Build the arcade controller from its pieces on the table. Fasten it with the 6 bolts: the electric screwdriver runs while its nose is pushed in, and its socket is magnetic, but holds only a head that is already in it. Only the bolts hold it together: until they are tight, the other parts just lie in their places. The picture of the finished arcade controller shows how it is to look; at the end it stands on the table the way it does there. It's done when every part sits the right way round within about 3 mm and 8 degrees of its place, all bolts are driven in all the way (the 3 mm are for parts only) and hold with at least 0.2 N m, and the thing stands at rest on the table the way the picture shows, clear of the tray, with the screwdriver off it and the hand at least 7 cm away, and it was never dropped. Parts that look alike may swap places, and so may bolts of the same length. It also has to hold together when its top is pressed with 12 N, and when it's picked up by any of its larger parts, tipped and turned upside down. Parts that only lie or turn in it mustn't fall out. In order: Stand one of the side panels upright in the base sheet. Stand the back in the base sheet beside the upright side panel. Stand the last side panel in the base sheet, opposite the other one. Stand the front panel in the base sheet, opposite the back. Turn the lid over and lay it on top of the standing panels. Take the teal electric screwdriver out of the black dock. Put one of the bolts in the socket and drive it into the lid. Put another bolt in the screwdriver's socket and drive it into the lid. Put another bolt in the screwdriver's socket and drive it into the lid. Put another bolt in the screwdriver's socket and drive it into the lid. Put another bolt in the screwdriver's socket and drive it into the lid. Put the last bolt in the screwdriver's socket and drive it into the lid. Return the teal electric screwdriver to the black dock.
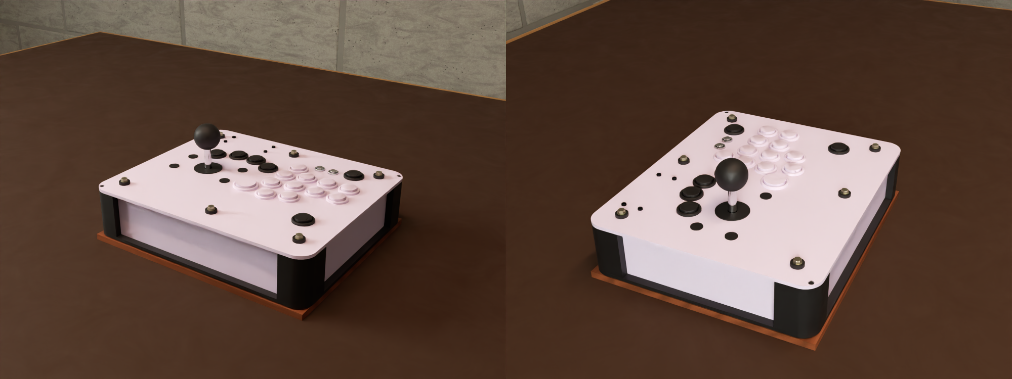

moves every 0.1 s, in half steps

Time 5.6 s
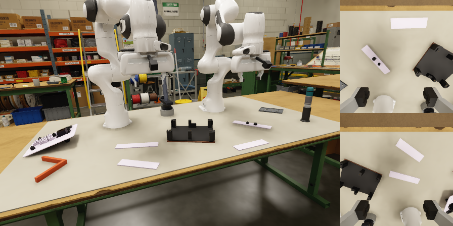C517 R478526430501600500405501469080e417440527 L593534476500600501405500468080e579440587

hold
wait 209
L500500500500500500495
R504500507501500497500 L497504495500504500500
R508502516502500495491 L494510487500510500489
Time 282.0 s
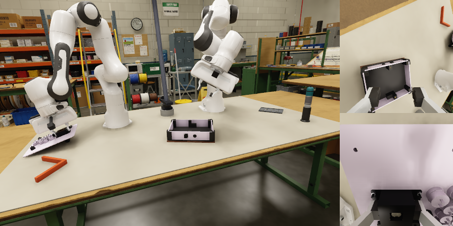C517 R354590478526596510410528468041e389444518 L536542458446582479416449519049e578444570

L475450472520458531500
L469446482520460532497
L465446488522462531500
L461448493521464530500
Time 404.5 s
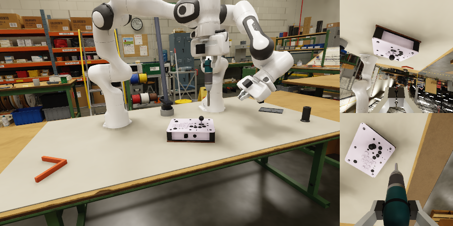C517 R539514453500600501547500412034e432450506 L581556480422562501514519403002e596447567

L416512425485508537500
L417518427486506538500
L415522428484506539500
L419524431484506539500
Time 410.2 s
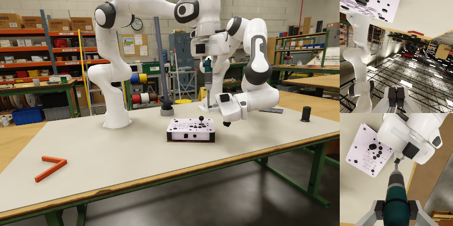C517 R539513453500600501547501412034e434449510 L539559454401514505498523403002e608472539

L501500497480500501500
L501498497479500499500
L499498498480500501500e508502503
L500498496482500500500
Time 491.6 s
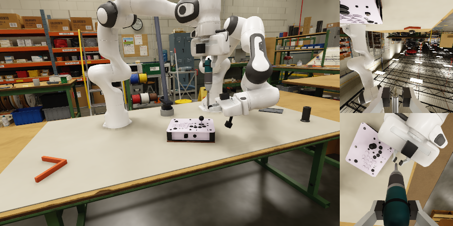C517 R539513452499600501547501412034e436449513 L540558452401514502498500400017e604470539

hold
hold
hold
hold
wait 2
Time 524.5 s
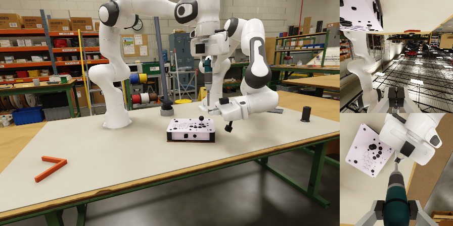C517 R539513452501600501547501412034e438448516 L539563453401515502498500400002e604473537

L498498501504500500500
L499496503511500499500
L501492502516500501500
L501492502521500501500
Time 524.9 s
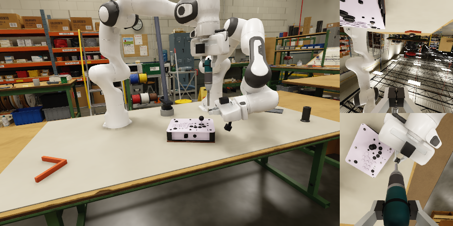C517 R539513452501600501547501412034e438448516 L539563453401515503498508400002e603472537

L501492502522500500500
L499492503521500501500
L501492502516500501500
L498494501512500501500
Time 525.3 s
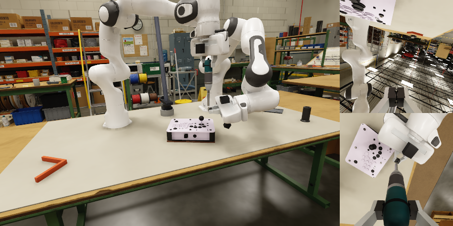C517 R539513452501600501547501412034e438448516 L539561453401514505498523403002e603472537

L500494500507500501500
L500494500504502500500
L500494500
L498494501
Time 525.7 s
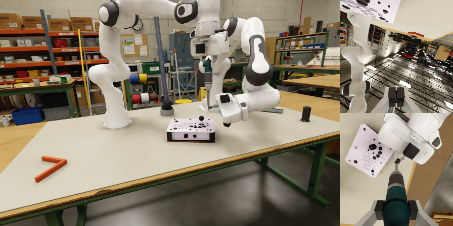C517 R539513452501600501547501412034e438448516 L539560453401514506497527404002e603472537

L499496503
L502496504
L500496504
L500498504497498499500
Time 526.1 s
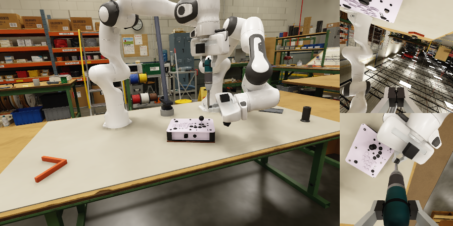C517 R539513452501600501547501412034e438448516 L539559454401514506498527404002e603471538

L501498502494500501500
L500500500489500501500
L499500498483500502500
L498498496480500501500
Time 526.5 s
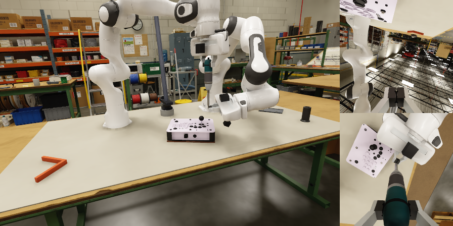C517 R539513452501600502547502412034e438448516 L539559454401514505498519402002e603470538

L500500496479500499500
L500500496480500501500
L500498496483500502500
L499498498489500501500
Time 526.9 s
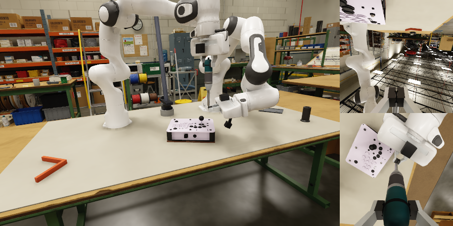C517 R539513452501600502547501412034e438448516 L539559453401514503498504400002e603470538

L499496498493500499500
L501494497496500500500
L499490498
L500488500
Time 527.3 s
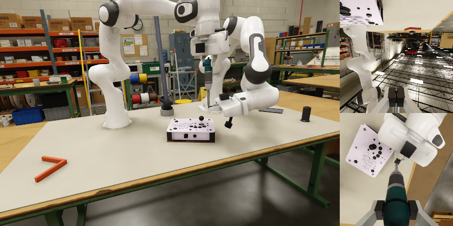C517 R539513452501600501547501412034e438448517 L539559453401515502498501400002e603470539

L500486500
hold
hold
hold
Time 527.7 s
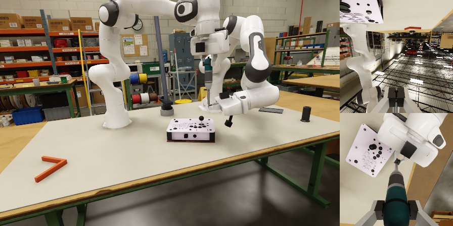C517 R539512452501600501547501412034e438448517 L539557453401515502498501400002e603469539

hold
L500498500
L500504500
hold
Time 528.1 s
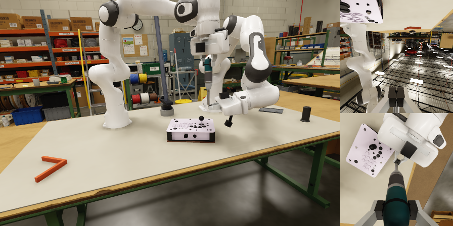C517 R539512452501600501547501412034e438448517 L539557453401515502498501400001e603469539

hold
hold
hold
hold
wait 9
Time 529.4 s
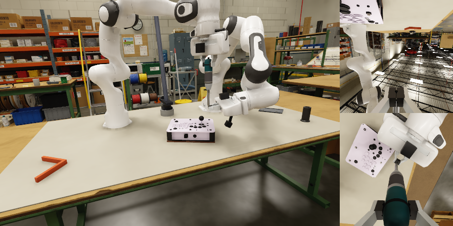C517 R539513452501600501547501412034e438448517 L539558453401514502498501400001e603470539

hold
L498496501
L498490501
L500486500
hold
L500494500
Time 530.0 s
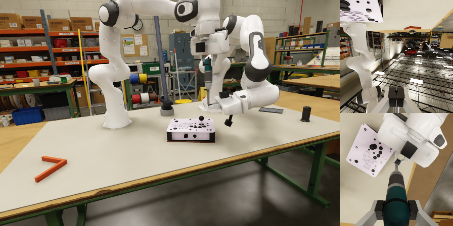C517 R539512452501600502547501412034e438448516 L539557453401515502498501400002e603469539

hold
L498498501
L500504500
L500508500
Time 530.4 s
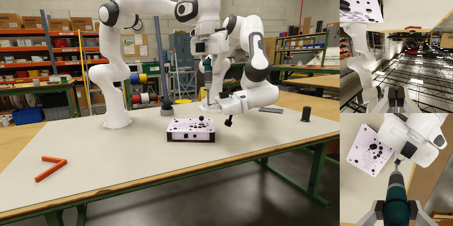C517 R539512452501600501547501412034e438448516 L539557453401515503497501400002e603469539

L500506500
hold
R500502500
hold
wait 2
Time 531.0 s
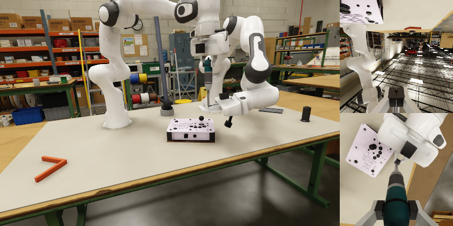C517 R539513452501600501547501412034e438448516 L539558453401514502498501400002e603470539

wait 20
L500500500500500500515
hold
hold
hold
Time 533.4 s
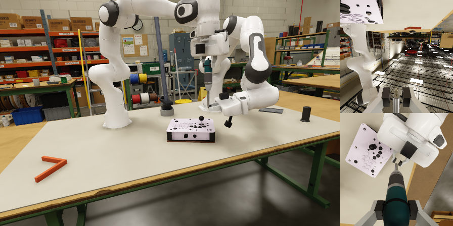C517 R539514452501600501547501412034e438448516 L539558453401514502498501400017e603470539

L500500500
hold
L504500500
L515498499
R501500502 L532496502
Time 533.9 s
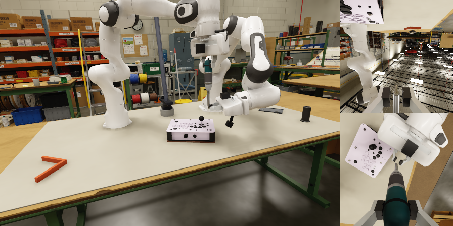C517 R539513452501600501547501412034e438448516 L541558453401514502498501400017e603469539

R503508505 L553496507503498496500
R507522514 L571500521505496491504
R512542525 L580510541508494485500
R514558533 L581520556513494480500
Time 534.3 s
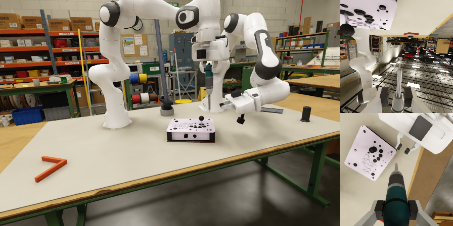C517 R541520456501600501547501412034e438448517 L556559459402522500502506400021e605465544

R517566539 L579522566515494477500
R516564537 L577520567514494475500
R513556531 L577520565514492475500
R508546521498500501500 L575522566514492475500
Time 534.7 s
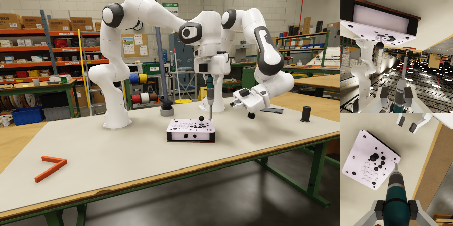C517 R544534463501600501547501412034e441449516 L573563473408539497510515402021e604457553

R506532513 L575520566514494475503
R503524505 L576520563514494475500
R500514500 L578522564514494475500
R498510501 L578524564514492475496
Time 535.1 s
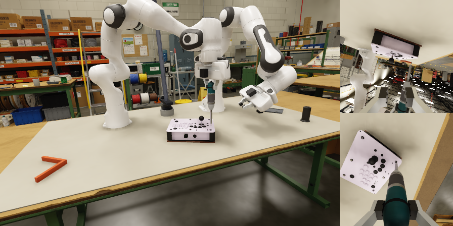C517 R545539464500600500547500412034e442450516 L589568487416555496519523404024e602451561

L577526565514492475500
L577526565514492475497
L577526565514490475500
L575524566513490476500
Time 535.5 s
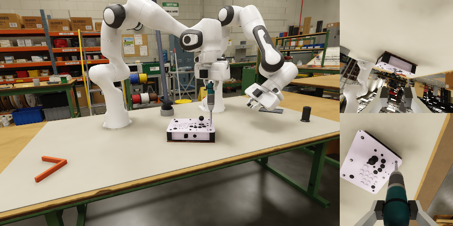C517 R544539464500600500547500412034e442450516 L604572499426567496529528408021e601448568

L573522567512490474500
L573520567512490474500
L574520568512488474500
L575522570510486475500
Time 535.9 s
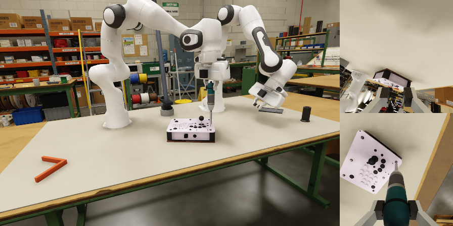C517 R544539464500600500547500412034e442450516 L621577515441580496544528415021e600445573

L576520567510486475500
L577520567510488475504
L577520567507486474500
L577522567507486474500
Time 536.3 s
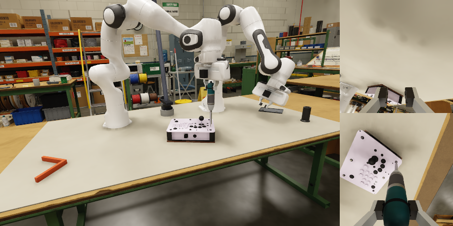C517 R544539464500600500547500412034e442450516 L638581529456590495557524422025e600444577

L577524565507486474497
L578524562507484474500
L580522563505484475500
L579522566505484475500
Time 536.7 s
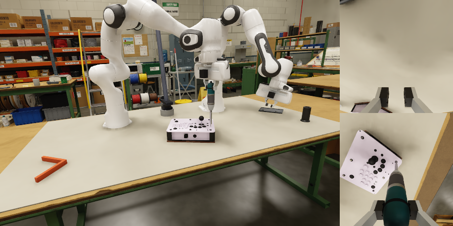C517 R544539464500600500547500412034e442450516 L654586543473596495569516430022e604445579

L579522570507484474500
L575522570507484474500
L573520567505486475500e533512504
L568520560505486478500
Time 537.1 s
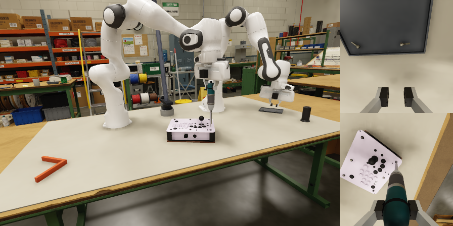C517 R544539464500600500547500412034e442450516 L670590557490599497579506439022e610447579

L557516548505488482500
L542512535504492485500
L529508523504494489500
L518504514504496494500
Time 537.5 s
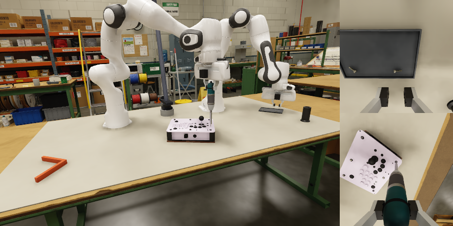C517 R544539464500600500547500412034e442450516 L678593564499600499583500444022e615450579

hold
L503500501
hold
hold
L500500500
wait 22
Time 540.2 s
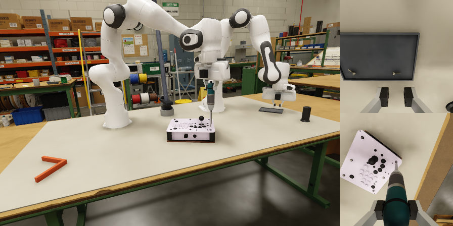C517 R544539464500600500547500412034e442450516 L679593564500600500583500444022e615450578

hold
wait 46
L500502500
L500510500
L500520500
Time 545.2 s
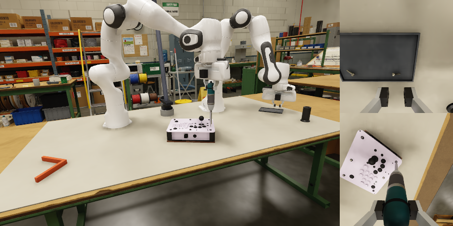C517 R544539464500600500547500412034e442450516 L679594564500600500583500444022e616451578

L501532502
L501536502499500498500
L500528500
L502516499
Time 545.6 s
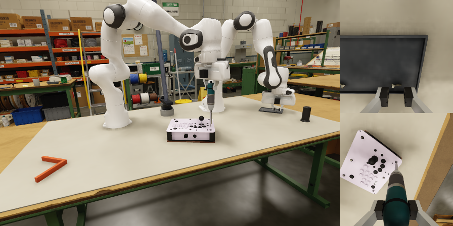C517 R544539464500600500547500412034e442450516 L679600565500600499583499444022e621454576

L502510499
L502506499
L500504500
L500504500
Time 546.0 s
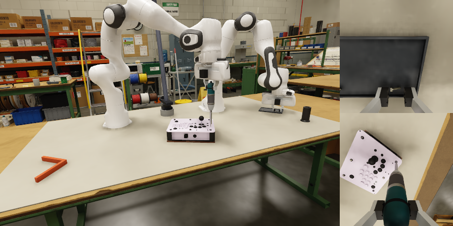C517 R544539464500600500547500412034e442450516 L679602564500600499583499444022e623456575

hold
L500502500
L500502500
hold
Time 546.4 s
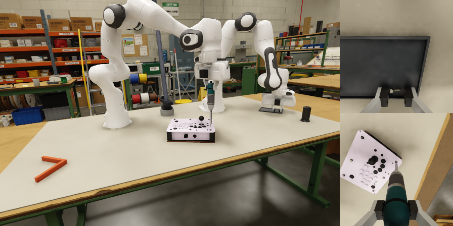C517 R544539464500600500547500412033e442450516 L679602564500600499583499444022e623456575

L500502500
hold
L500502500
L500502500500500500492
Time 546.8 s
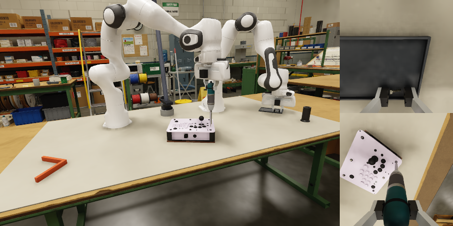C517 R544539464500600500547500412033e442450516 L679603564500600499583499444022e624456575

hold
hold
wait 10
L501498502
L502496504
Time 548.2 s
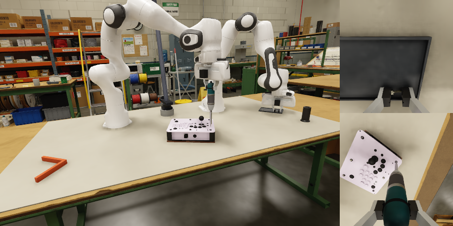C517 R544539464500600500547500412033e442450516 L679603564500600499583499444016e624456575

L504496504
L505500506
L505502506
L504502503
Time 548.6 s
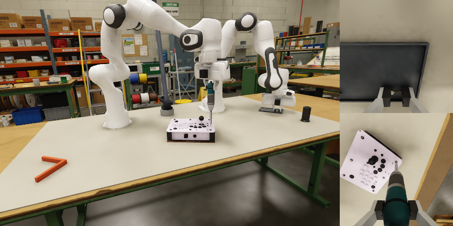C517 R544539464500600500547500412033e442450516 L680603566500600499583499444016e624456576

L503502501500500500506
hold
L500500500
hold
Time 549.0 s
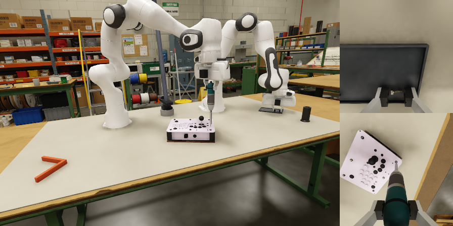C517 R544539464500600500547500412033e442450516 L680603566500600499583499444022e625457576

L500494500
L500486500
L500472500500508500500
L500456500500524500500
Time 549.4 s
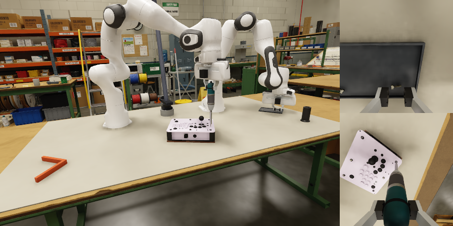C517 R544539464500600500547500412033e442450516 L680601566500600499582499443022e622455577

L500440500500540500495
L502424499500554500500
L502416499500564500493
L502414499500566500500
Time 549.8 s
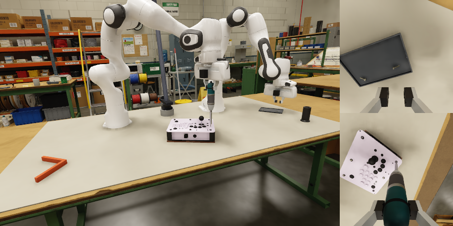C517 R544539464500600501547500412033e442450516 L680585566500600499554499416022e610446584

L503422496501564502489
L507436496501564502500
L507476496501566502500
L504532498500566500500
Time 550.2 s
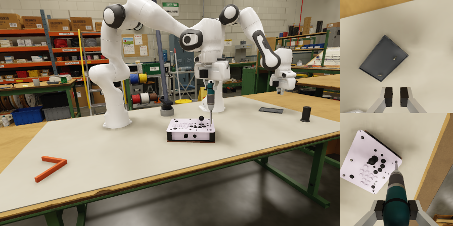C517 R544539464500600500547500412033e442450516 L681572565500600500513500401011e601442590

L500574500500564500500
L501586502500562500500
L502576499500556500500
L502564499500546500500
